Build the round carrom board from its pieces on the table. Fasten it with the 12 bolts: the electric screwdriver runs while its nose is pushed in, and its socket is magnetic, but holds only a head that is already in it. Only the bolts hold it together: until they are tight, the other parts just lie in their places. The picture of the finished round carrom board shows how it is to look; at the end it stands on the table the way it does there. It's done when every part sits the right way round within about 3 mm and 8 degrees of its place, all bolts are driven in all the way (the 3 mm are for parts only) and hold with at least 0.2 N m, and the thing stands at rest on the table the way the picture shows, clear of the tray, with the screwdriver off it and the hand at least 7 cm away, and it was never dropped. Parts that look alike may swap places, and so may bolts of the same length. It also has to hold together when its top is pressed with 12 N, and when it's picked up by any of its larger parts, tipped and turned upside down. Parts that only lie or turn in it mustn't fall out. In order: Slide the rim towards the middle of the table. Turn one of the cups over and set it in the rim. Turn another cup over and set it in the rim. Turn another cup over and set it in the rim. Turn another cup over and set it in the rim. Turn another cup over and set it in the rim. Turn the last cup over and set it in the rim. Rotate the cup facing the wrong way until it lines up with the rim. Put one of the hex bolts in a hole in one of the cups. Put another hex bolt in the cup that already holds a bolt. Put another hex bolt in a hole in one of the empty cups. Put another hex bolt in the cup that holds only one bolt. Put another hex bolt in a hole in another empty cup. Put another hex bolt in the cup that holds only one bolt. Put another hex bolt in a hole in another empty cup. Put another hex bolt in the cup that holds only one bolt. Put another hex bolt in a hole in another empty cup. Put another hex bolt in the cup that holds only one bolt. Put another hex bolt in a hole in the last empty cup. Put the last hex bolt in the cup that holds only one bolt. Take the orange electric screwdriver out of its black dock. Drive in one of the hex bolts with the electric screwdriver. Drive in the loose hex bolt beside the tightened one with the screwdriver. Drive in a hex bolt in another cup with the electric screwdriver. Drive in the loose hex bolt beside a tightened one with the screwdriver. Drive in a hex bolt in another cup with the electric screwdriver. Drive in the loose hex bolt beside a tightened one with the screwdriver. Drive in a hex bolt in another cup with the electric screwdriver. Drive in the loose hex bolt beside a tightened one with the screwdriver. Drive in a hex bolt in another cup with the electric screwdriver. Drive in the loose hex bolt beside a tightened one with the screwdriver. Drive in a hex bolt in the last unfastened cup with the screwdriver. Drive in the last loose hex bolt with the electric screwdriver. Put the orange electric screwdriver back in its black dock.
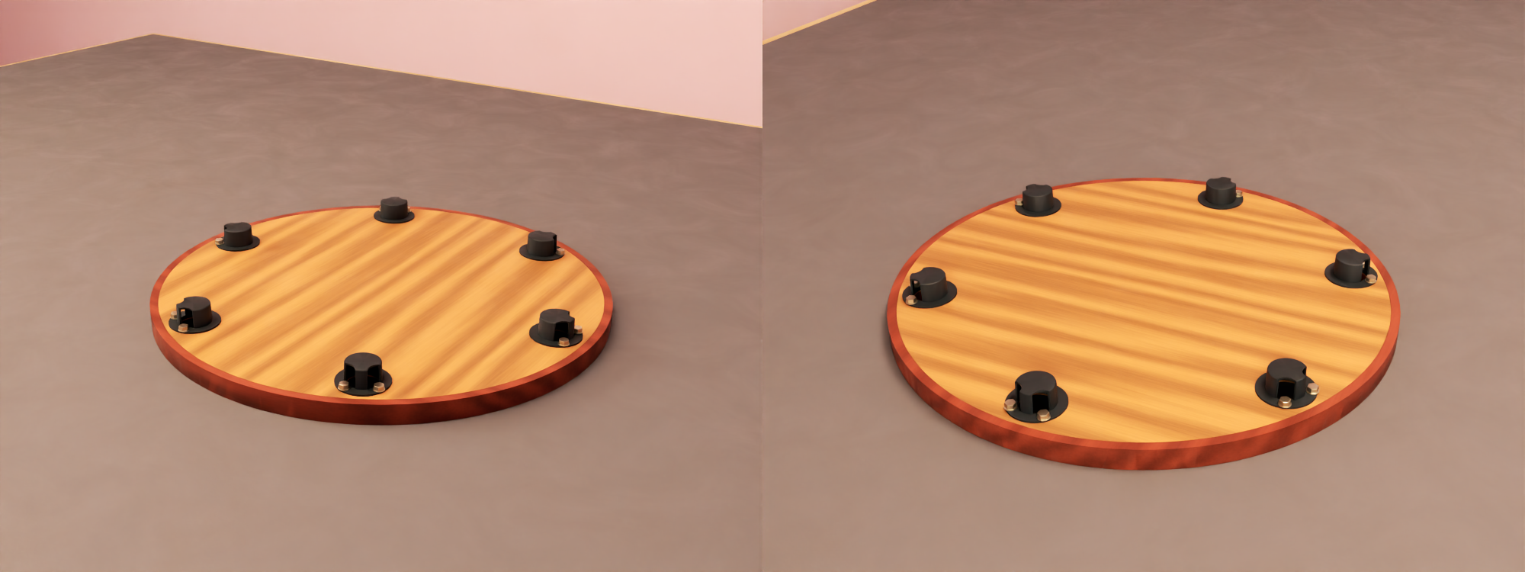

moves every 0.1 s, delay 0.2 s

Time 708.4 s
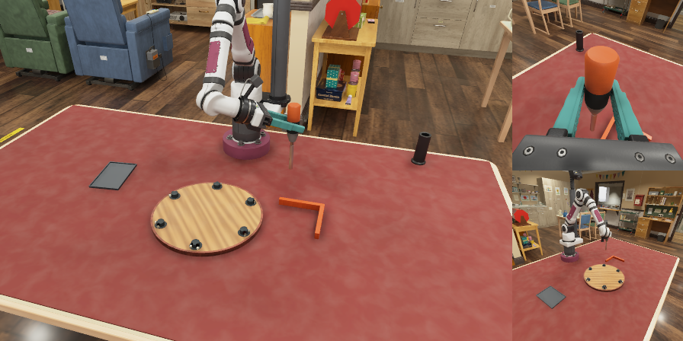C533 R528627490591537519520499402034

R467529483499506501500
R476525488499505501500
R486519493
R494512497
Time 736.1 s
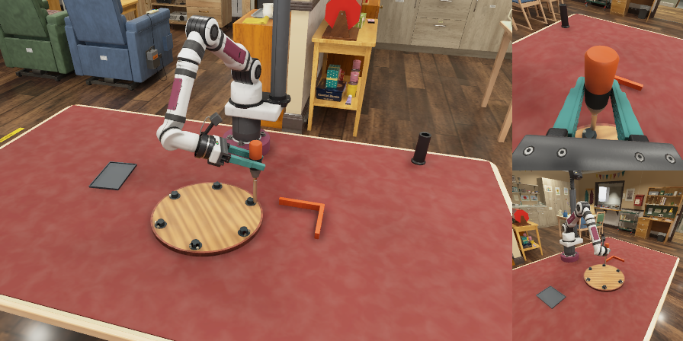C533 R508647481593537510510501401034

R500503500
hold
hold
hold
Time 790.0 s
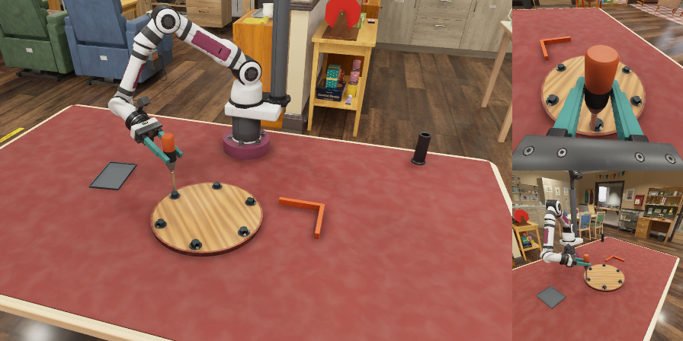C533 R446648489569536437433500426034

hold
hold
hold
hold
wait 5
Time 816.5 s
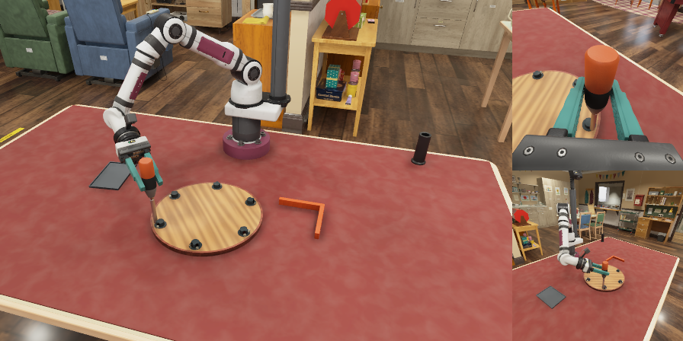C533 R438647454549537421415500447034

hold
R500503500
hold
R500503500
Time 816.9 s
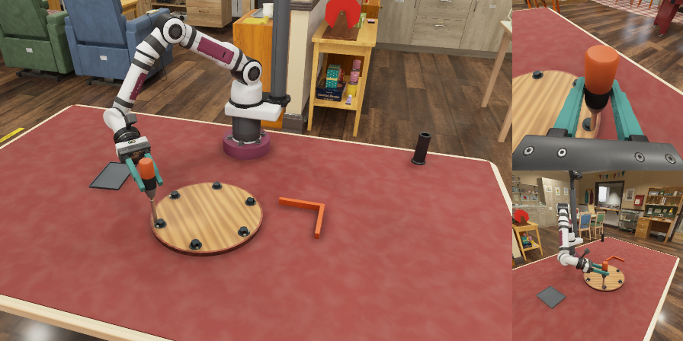C533 R438647454549537421415500447034

hold
R500503500
hold
hold
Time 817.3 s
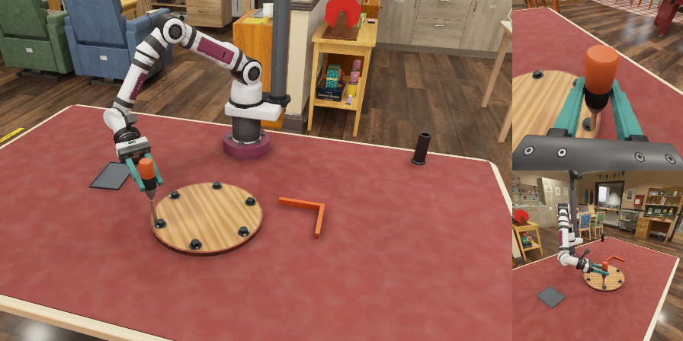C533 R438648454549537421415500447034

R500503500
hold
hold
R500503500
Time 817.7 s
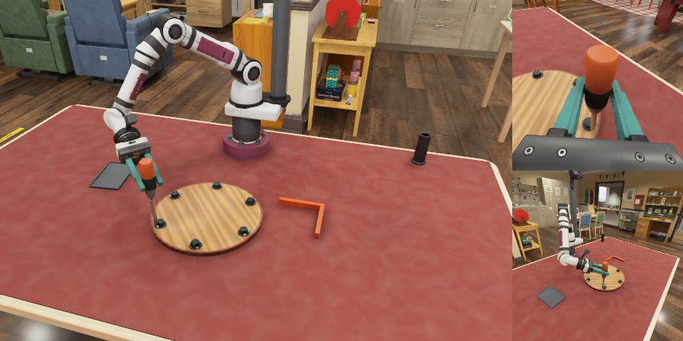C533 R438648454549537421415500447034

hold
hold
hold
hold
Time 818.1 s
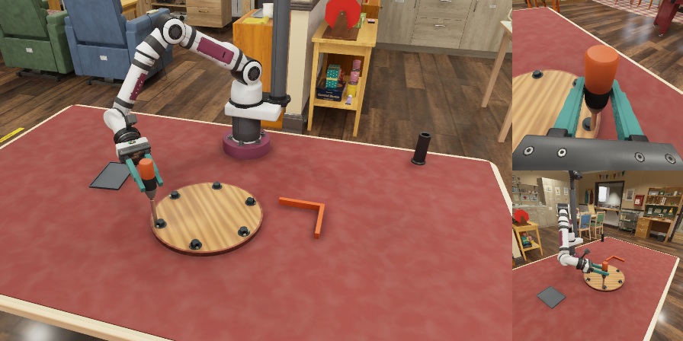C533 R438648454549537421415500447034

hold
R500503500
hold
hold
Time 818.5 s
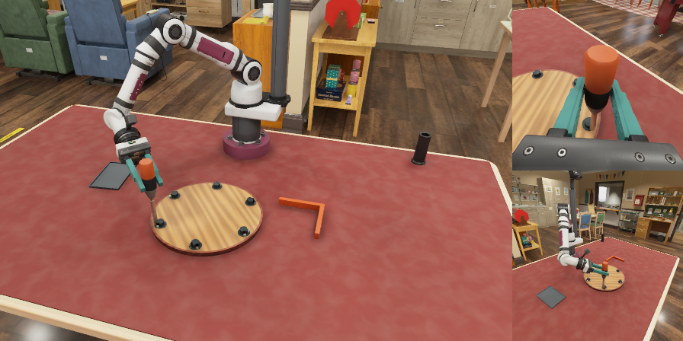C533 R438648454549537421415500447034

hold
R500503500
hold
R500503500
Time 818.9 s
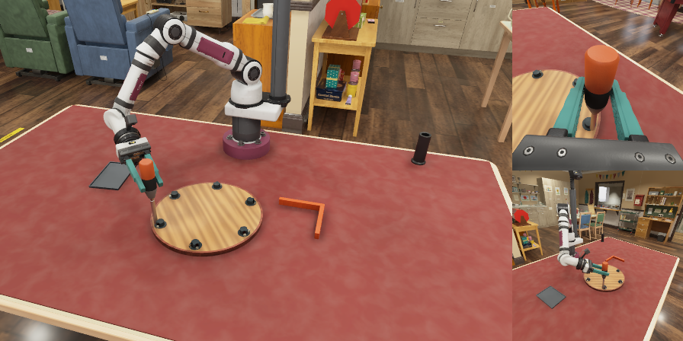C533 R438648454549537421415500447034

R500503500
hold
hold
hold
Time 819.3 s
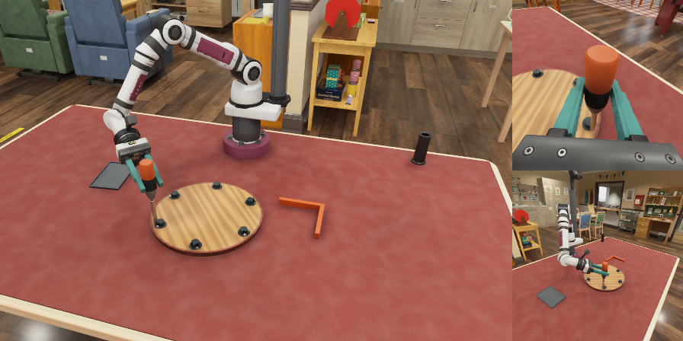C533 R438648454549537421415500447034

hold
hold
hold
hold
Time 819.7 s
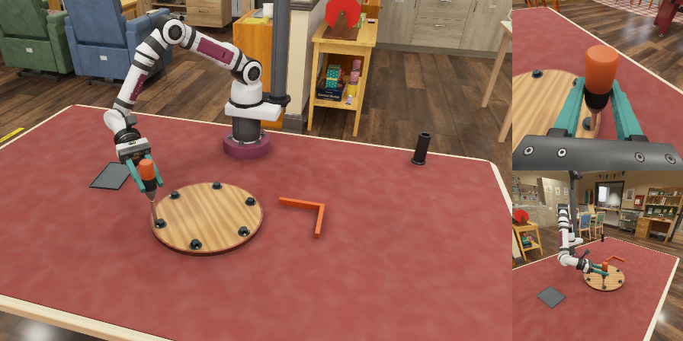C533 R438648454549537421415500447034

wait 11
R500501500
R499499501500500500500
R498499501499500499500
R497500501
R496500501499500498500
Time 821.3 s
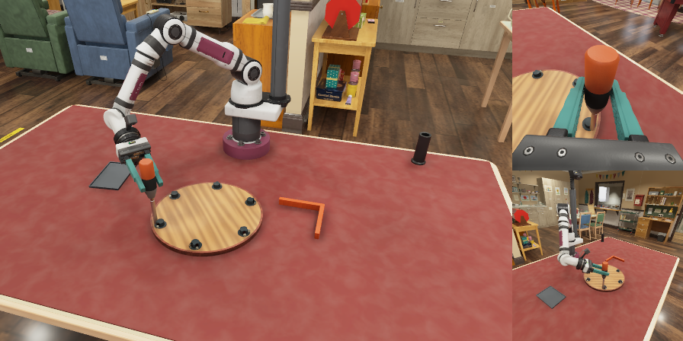C533 R438648454549536421415501447034

R493500503498500496500
R490500504497500494500
R488501505497501492500
R488502505497501492500
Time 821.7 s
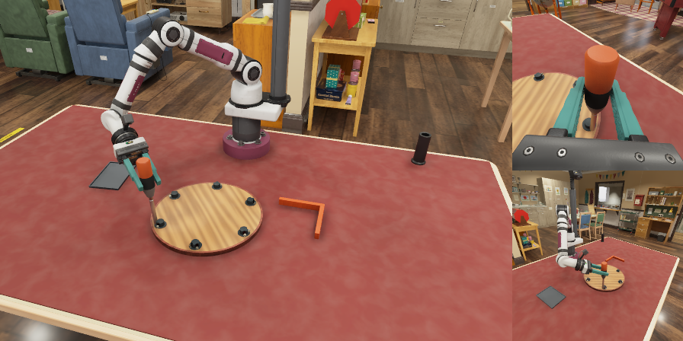C533 R436647455551532420415503447034

R487502505497500492500
R488502504497500492500
R488503504497501493500
R488503504497501493500
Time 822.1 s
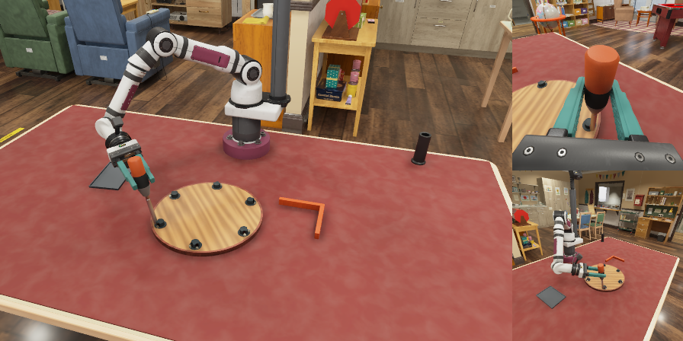C533 R431647457555519419417513446034

R489503504497501493500
R490503504497501494500
R492502503498501495500
R495501502499500497500
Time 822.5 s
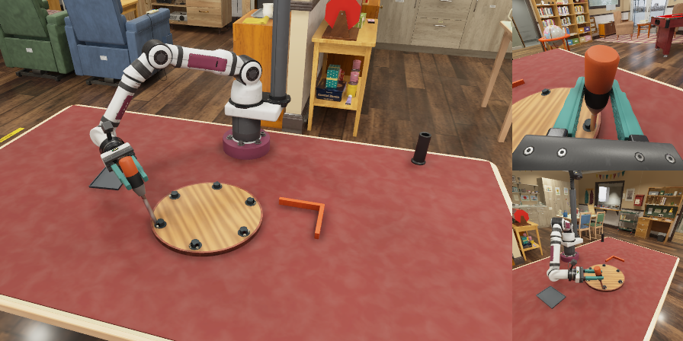C533 R428648458557509418418520446034

R497500500
R498498500
R499497500
R499496500
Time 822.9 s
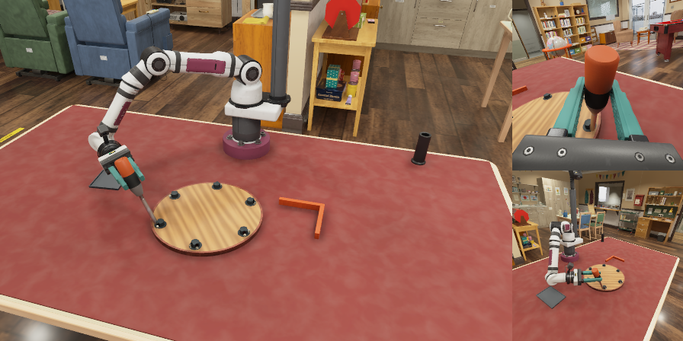C533 R426648459557504418420524445034

R499495500
R500494500500500501500
R500493501
R502491499500500501500
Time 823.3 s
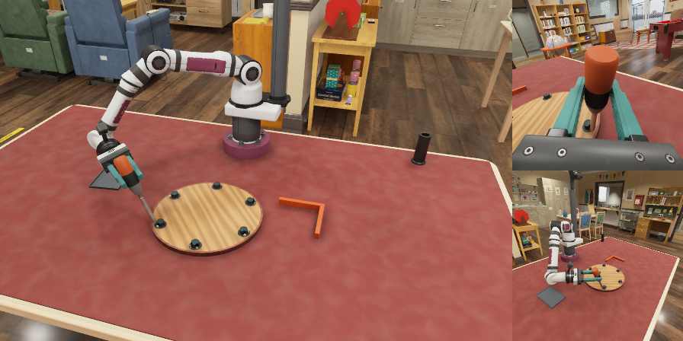C533 R425647459557504418419523446034

R504488496501500503500
R510488492503500507500
R515491487504500511500
R520495484506500514500
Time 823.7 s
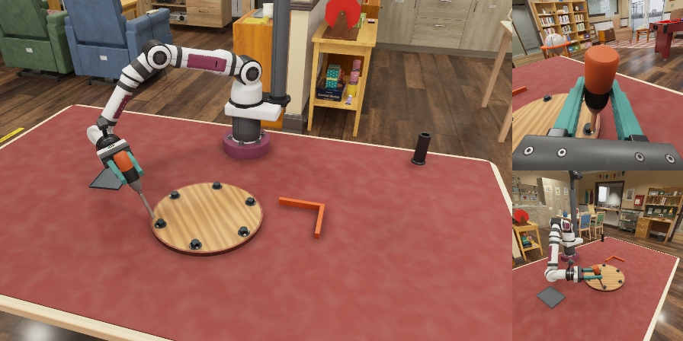C533 R426643458556508418418520446034

R522497482507499516500
R520498483506500516500
R517500485505500514500
R513503489504500510500
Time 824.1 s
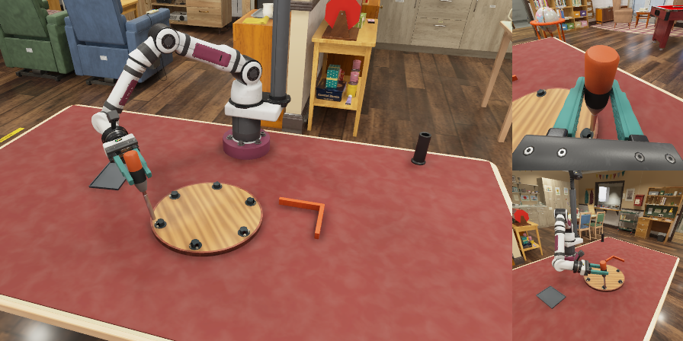C533 R434641451553526419415508447034

R508507494502500505500
R504507498501500502500
R501504500
R500501500
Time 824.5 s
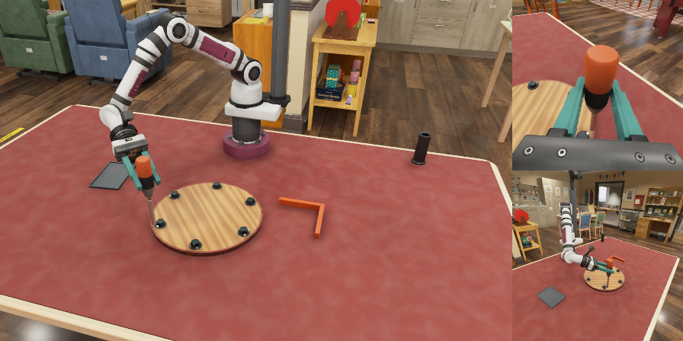C533 R439643447549537421415500448034

hold
hold
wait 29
R501500502
R502501504
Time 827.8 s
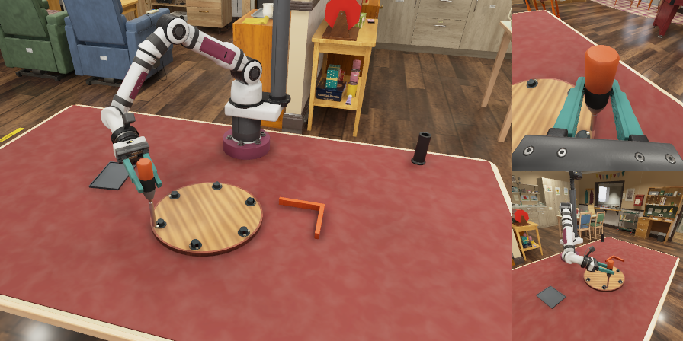C533 R439644447549537421415500448034

R503501505
R502501503
R501502502
R501502501
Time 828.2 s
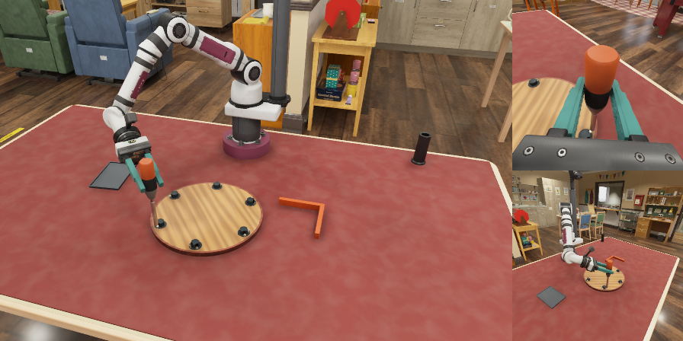C533 R440644448549537421415500448034

R500502501
R500502500
R500502501
hold
